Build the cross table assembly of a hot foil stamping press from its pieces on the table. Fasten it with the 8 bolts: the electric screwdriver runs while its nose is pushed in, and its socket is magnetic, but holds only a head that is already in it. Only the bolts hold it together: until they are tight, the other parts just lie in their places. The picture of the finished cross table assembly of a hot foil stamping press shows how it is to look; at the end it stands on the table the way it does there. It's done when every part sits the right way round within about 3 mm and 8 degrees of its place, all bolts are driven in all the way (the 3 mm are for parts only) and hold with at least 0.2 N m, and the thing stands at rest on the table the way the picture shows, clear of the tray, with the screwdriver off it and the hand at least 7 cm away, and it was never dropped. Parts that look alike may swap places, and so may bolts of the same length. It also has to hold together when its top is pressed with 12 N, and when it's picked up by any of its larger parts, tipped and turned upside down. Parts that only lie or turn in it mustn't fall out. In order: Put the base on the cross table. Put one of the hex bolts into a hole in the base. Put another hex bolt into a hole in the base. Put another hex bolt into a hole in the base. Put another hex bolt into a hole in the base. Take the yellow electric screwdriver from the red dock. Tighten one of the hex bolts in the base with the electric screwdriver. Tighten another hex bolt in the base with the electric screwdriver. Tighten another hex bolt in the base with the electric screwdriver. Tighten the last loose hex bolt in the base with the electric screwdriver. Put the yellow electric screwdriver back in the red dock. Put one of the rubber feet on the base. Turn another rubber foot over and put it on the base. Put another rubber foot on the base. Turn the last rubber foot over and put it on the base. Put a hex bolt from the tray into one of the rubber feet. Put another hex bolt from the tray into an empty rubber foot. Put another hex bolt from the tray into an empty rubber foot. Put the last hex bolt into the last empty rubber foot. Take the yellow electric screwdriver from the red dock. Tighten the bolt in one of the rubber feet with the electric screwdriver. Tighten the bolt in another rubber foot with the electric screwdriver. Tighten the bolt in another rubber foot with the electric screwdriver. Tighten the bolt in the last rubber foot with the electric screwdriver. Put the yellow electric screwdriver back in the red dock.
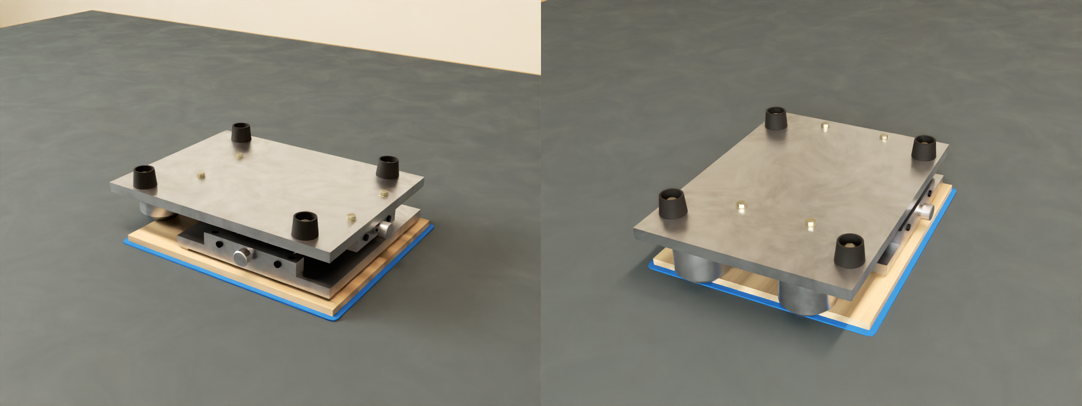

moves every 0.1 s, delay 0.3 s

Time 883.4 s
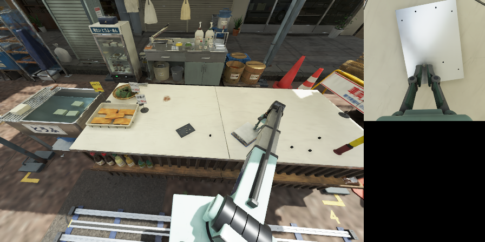C549 R655701402470594485455500589013e657645392 E503548

hold
hold
hold
hold
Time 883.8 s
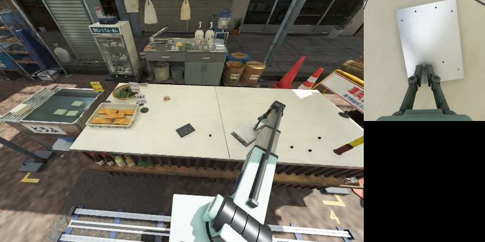C549 R655701402470594485455500589013e657645392 E503548

hold
hold
hold
hold
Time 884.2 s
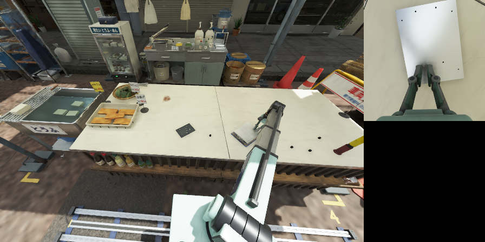C549 R655701402470594485455500589013e657645392 E503548

hold
hold
hold
hold
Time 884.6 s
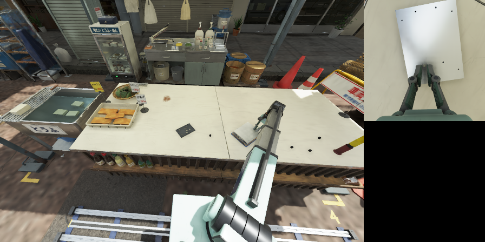C549 R655701402470594485455500589013e657645392 E503548

hold
hold
hold
hold
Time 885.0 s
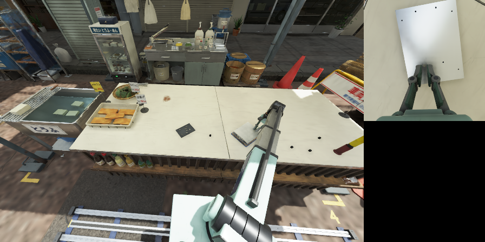C549 R655701402470594485455500589013e657645392 E503548

hold
hold
hold
hold
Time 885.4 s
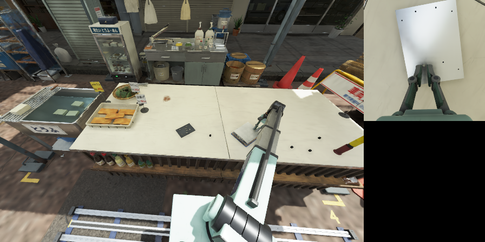C549 R655701402470594485455500589013e657645392 E503548

hold
hold
hold
hold
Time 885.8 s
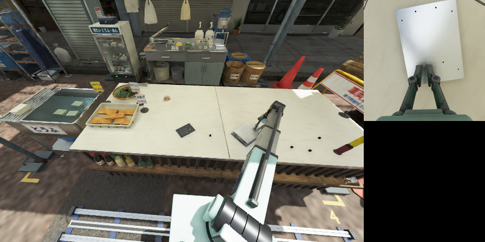C549 R655701402470594485455500589013e657645392 E503548

hold
hold
hold
hold
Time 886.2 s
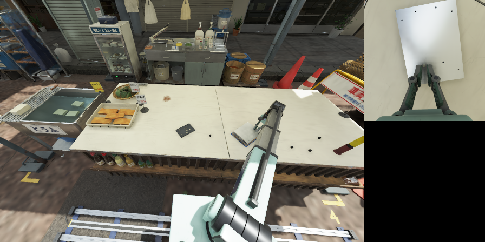C549 R655701402470594485455500589013e657645392 E503548

hold
hold
hold
hold
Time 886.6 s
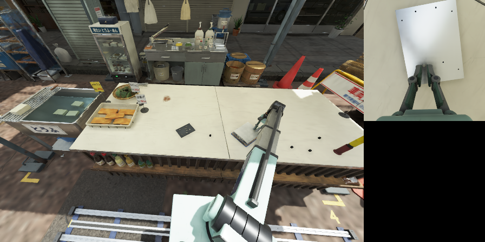C549 R655701402470594485455500589013e657645392 E503548

hold
hold
hold
hold
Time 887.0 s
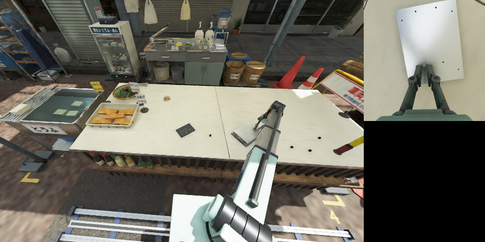C549 R655701402470594485455500589013e657645392 E503548

hold
hold
hold
R500497500
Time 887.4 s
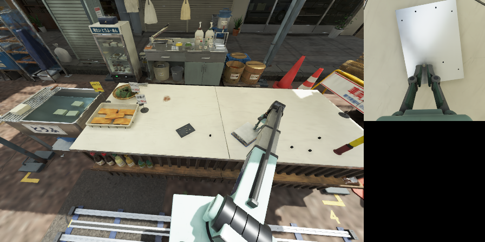C549 R655701402470594485455500589013e657645392 E503548

R500492499500501500500
R495485500500505500500
R487479502500511499509
R474478505499521499500
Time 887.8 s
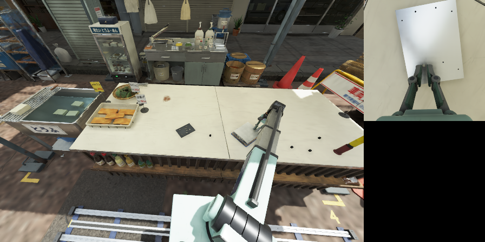C549 R655700402470594485455500589013e657645392 E503548

R461480507497531500500
R451485508496538501500
R444491508494542502500
R440495508493543504500
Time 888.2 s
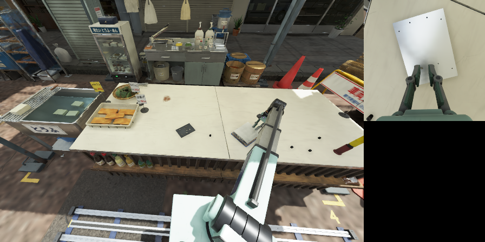C549 R647693404468594491477502597021e652639390 E503548

R438498508492543506500
R437499508490543508500
R437499507489543509500
R438500507488543510500
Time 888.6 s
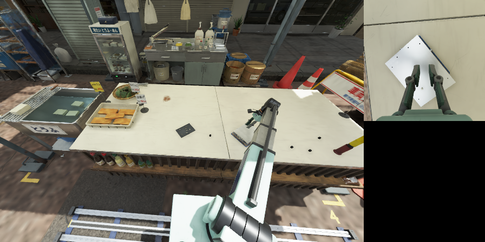C549 R628691406462592500523510597022e638637386 E503548

R439500507487542511500
R439501508485541512500
R438502509484540513500
R438503509482539514500
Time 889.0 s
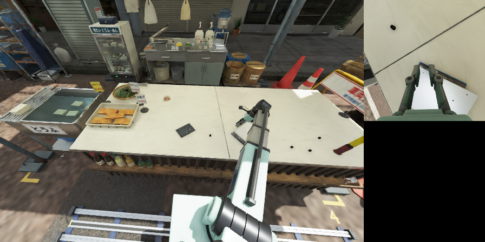C549 R611691408455589507558523578022e624639383 E503548

R438504509481538515500
R440504509480537516500
R440504509479537516500
R442504508478536517500
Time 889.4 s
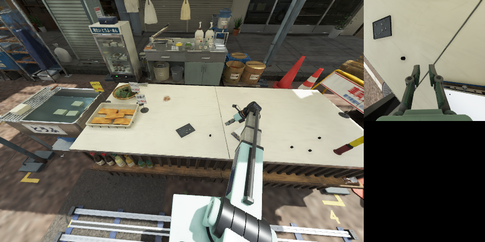C549 R589692412446583512580547536022e610642382 E503548

R443505507476535517500
R443506507475533518500
R443505508474532517500
R442505508473531518500
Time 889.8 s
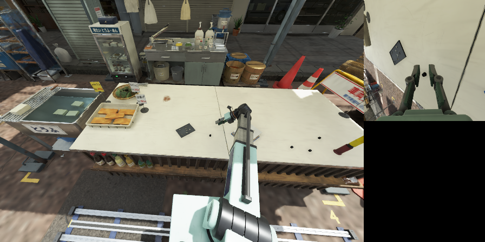C549 R573693414438577516578563497022e598647382 E503548

R443505507472531518500
R445506507471530518500
R445507507470528517500
R446508506468527517500
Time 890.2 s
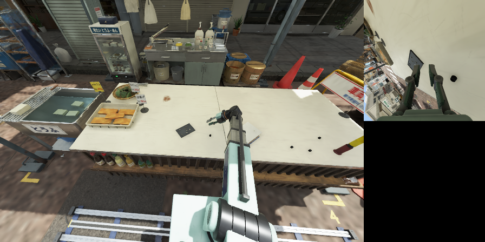C549 R552695417429568518552568449022e587652383 E503548

R447509506468526517500
R448510506467526517500
R449511506466525517500
R452513506466524517500
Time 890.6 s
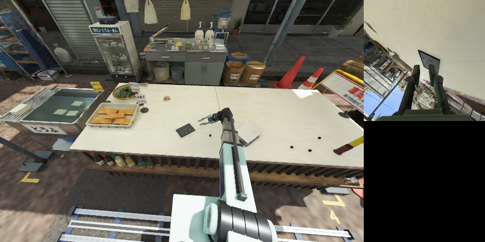C549 R535698419422560518521552417022e575658384 E503548

R455515505467522516500
R464518504471518513500
R473519503477514510500
R484517502485509507500
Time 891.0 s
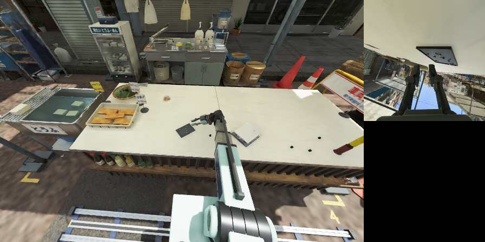C549 R522701421417553518494523403022e565665386 E503548

R491513501492505504500
hold
R499504500
hold
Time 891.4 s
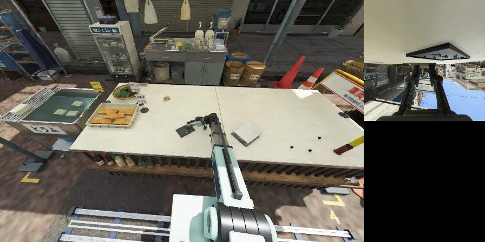C549 R515707422415549518480502402022e560671388 E503548

hold
hold
hold
hold
hold
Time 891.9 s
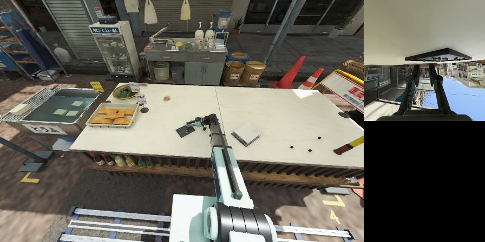C549 R515708422415549518480501402022e560672388 E503548

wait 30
R500500500500501500491
R499501500500502500500
R499502499500505500500
R499504499500507500500
R499505499500509500500
R500507500500509500500
R500508500
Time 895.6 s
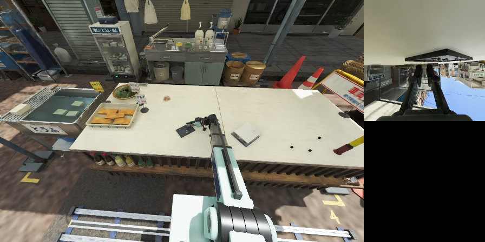C549 R515708421416549521476501403013e559673386 E503548

R500507500500504500500
R500506500
hold
hold
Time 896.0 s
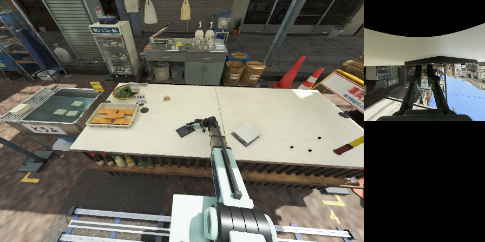C549 R515711421418549528468501405013e558675382 E503548

hold
R500501499500500499494
R500501499500500499494
R500501499499500499494
hold
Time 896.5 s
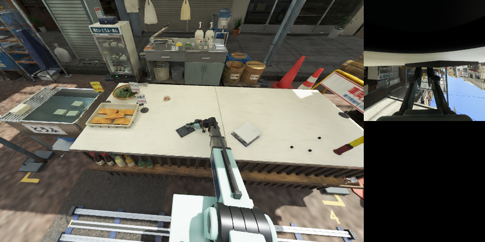C549 R514711421418549529468501405013e558675382 E503548

R500501500500500500500
hold
hold
hold
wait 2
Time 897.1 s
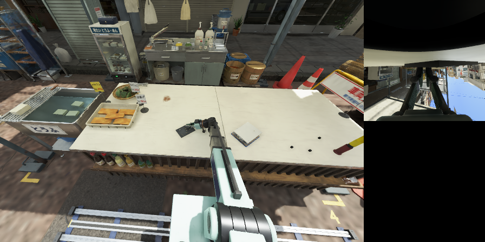C549 R514711421418549529467501405006e558675381 E503548

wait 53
R501498500
R502494500499500499500
R509486499499499496500
R519478499498499492500
R534474498498498488500
R549474497497497484500
R560478496496497481500
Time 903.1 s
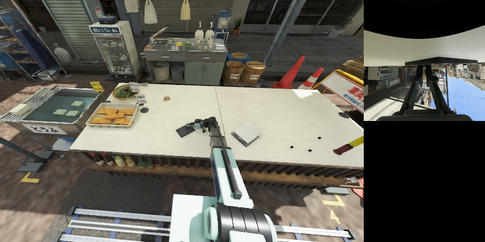C549 R516709421419551528468501405006e559671382 E503548

R566482495495497479500
R568485495495497478500
R569486495495496478500
R569487495495496478500
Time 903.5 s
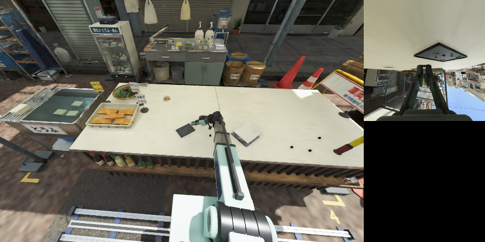C549 R533700420430567523471503404006e568657383 E503548

R570489495496496478500
R571490495496497478500
R572491496496497478500
R573492495495497477500
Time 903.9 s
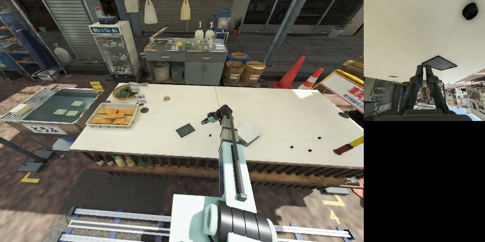C549 R552696419444581518475504403006e578646384 E503548

R573492495495496477500
R573493494495496477500
R573494494495496478500
R572495494495496478500
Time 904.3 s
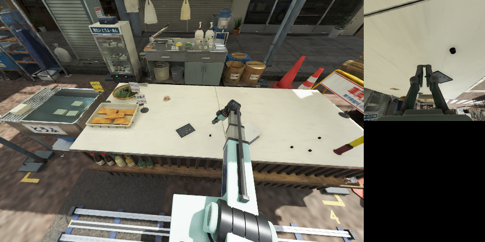C549 R574693417464593513480505402006e588638386 E503548

R572496494495497478500
R572496494496497478500
R572497494496496477500
R572499495496496477500
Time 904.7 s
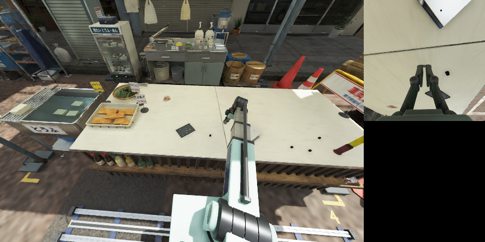C549 R597691415487599506485504401006e596634388 E503548

R571502495495496477500
R568506496495497478500
R563510496496497480500
R550514497497497483500
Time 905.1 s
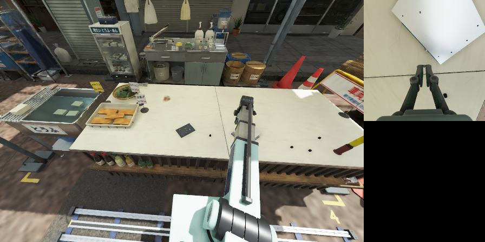C549 R619691413510599502489503401006e604634389 E503548

R535517498498497488500
R520516499498498492500
R509512500499499496500
R503508500
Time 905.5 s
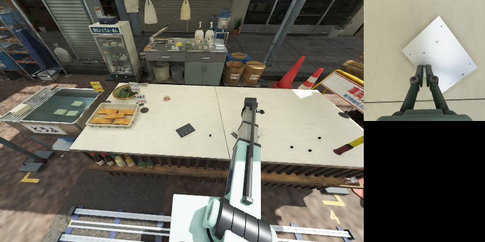C549 R639694411532595498493500400006e611639390 E503548

hold
hold
hold
hold
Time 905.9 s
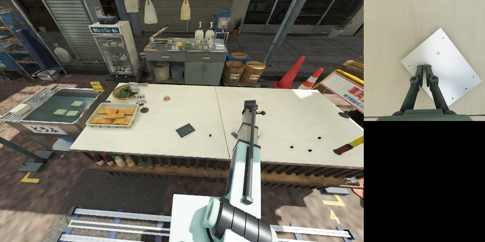C549 R641697411535594498494500400006e611642390 E503548

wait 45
R500501500
R500502500501500500500
R500504499
R501504499502500500500
hold
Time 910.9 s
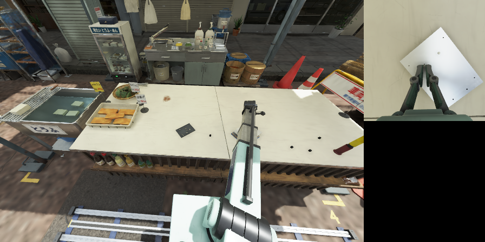C549 R641698411535594498494500400006e611643390 E503548

hold
hold
hold
hold
